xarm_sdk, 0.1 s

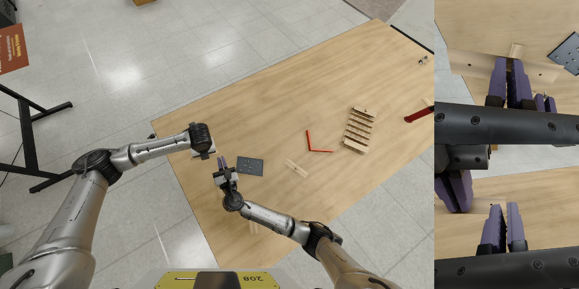R 396 -19 965, 97 23 -9, 25 -95 20, 6. L 429 57 962, -1 0 -100, 26 -97 0, 7. Base. Head 0 69. Camera 216 0 1612, 37 0 -93, 0 -100 0
right.set_servo_cartesian([396.1, -18.7, 965.3, 114.8, -77.4, 79.2])
right.set_gripper_position(57)
left.set_servo_cartesian([429.3, 57.2, 961.9, 179.9, 0.5, 15.0])
left.set_gripper_position(60)
base.move(0.0, 0.0, 0.0)
head.move(0.0, 68.5)

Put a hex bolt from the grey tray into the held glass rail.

right.set_servo_cartesian([404.3, 0.4, 976.8, 35.4, -87.3, 161.8])
right.set_gripper_position(58)
left.set_servo_cartesian([429.4, 57.2, 962.0, 179.9, 0.5, 15.0])
left.set_gripper_position(0)
base.move(0.1, -0.2, 0.0)
